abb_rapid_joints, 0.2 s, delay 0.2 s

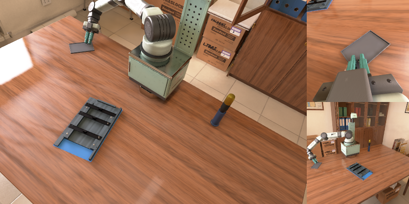R joints 122 92 38 50 -2 79 -131, -16 -552 781, 72 32 -62, 40 -91 0, 14. Camera 781 397 1703, -56 -28 -78, -57 81 12
MoveAbsJ [121.8,91.5,38.4,50.0,-2.5,79.4,-130.7], vmax, fine, tool0;
g_MoveTo 14.1;

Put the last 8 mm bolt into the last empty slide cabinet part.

MoveAbsJ [121.7,91.8,38.4,49.7,-2.5,79.4,-130.8], vmax, fine, tool0;
g_MoveTo 9.2;
